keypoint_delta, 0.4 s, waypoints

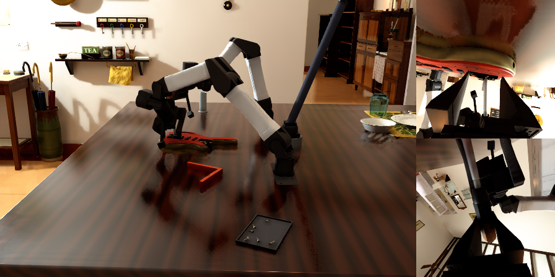R -150 328 1664, -42 -3 -91, 89 -18 -41, 27. L -141 465 1594, 23 65 72, -95 0 30, 66. Camera 1262, 0 28 96, 100 -1 0

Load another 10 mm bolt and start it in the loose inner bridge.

R500500500510498496490502505 L500500500496500501505500498
